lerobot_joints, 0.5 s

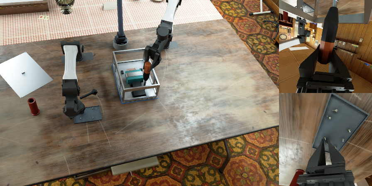R joints -11 48 61 72 88 48, 491 -344 776, -2 3 -100, 86 51 0, 13. L joints 32 -6 119 -3 76 -5, 425 32 963, 65 -68 -33, 73 69 0, 34. Camera 1401 -410 2071, -58 25 -78, 29 95 9
{"right_j1.pos": -10.8, "right_j2.pos": 48.0, "right_j3.pos": 61.0, "right_j4.pos": 72.4, "right_j5.pos": 88.4, "right_j6.pos": 48.2, "right_grip.pos": 17, "left_j1.pos": 31.5, "left_j2.pos": -6.2, "left_j3.pos": 119.3, "left_j4.pos": -3.1, "left_j5.pos": 75.8, "left_j6.pos": -4.9, "left_grip.pos": 45}

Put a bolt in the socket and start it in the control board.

{"right_j1.pos": -10.8, "right_j2.pos": 48.1, "right_j3.pos": 61.0, "right_j4.pos": 72.3, "right_j5.pos": 88.4, "right_j6.pos": 48.2, "right_grip.pos": 11, "left_j1.pos": 31.5, "left_j2.pos": -6.2, "left_j3.pos": 119.3, "left_j4.pos": -3.0, "left_j5.pos": 75.8, "left_j6.pos": -4.9, "left_grip.pos": 32}
